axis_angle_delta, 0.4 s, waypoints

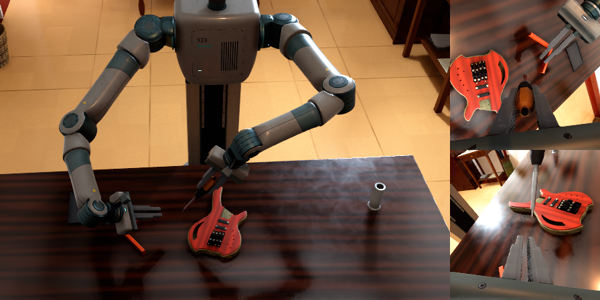R 599 -235 112, -43 71 -56, 89 23 -40, 9. L 608 -70 238, -15 -47 -87, -28 -82 49, 27. Base. Camera 1805 -134 1547, -72 7 -69, 8 100 3

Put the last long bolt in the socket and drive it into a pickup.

right position: 0.9 -2.2 0.8; rotation: -0.58 -0.28 0.76 0.1; gripper: 1.0
left position: -2.6 3.6 -0.7; rotation: 0.95 -0.33 0.00 19.1; gripper: 0.0
base: 0.0 0.0 0.0
